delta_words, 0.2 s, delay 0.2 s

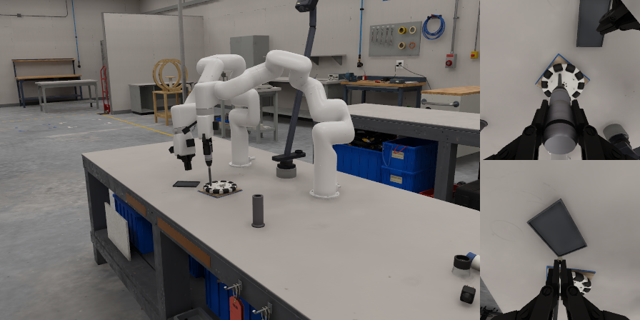R -256 487 1920, 13 97 -19, 66 6 75, 2. L -149 385 1808, 4 100 1, 15 -2 99, 34. Camera 1344, -1 24 97, 100 2 0

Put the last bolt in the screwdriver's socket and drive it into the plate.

R left 8 up 6 near 3 tipnear 1 ccw 18 tipright 1 close 2 L right 1 down 6 away 1 tipaway 0 close 33
